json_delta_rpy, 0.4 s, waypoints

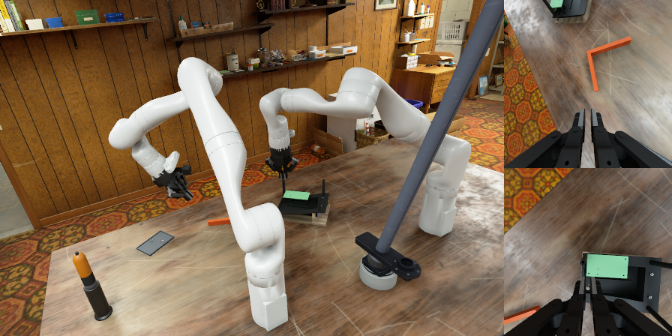R 457 25 155, 17 -16 -97, -68 -73 0, 6. L 540 391 153, 0 -48 -88, -80 53 -29, 8. Camera -446 567 708, 82 -37 -44, -45 -89 -9

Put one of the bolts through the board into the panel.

{"right": {"position": {"x": -1.1, "y": -1.4, "z": -46.2}, "rotation": {"roll": -1.2, "pitch": -1.0, "yaw": -3.6}, "grip": 0.00}, "left": {"position": {"x": -4.9, "y": 53.1, "z": -24.3}, "rotation": {"roll": 7.8, "pitch": 7.1, "yaw": 28.1}, "grip": 0.11}}
